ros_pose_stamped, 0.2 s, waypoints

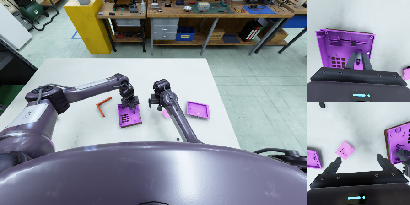R 442 -38 141, 0 0 -100, 0 100 0, 110. L 473 158 59, 0 0 -100, 24 -97 0, 22. Base. Head 0 60. Camera 122 1 754, 50 0 -87, 0 -100 0
right_pose: {position: {x: 0.4418, y: -0.0376, z: 0.1415}, orientation: {x: 0.001, y: -1.000, z: 0.001, w: 0.002}}
right_gripper: {position: 0.1100}
left_pose: {position: {x: 0.4728, y: 0.1581, z: 0.0590}, orientation: {x: -0.992, y: -0.123, z: 0.000, w: 0.001}}
left_gripper: {position: 0.0219}
base: {forward: 0.0000, left: 0.0000, turn_left: 0.000}
head: {pan: 0.000, tilt: 1.048}

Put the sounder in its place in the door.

right_pose: {position: {x: 0.4419, y: -0.0375, z: 0.1414}, orientation: {x: 0.001, y: -1.000, z: 0.001, w: 0.003}}
left_pose: {position: {x: 0.4728, y: 0.1583, z: 0.0623}, orientation: {x: -0.992, y: -0.123, z: -0.001, w: 0.001}}
head: {pan: 0.000, tilt: 1.049}
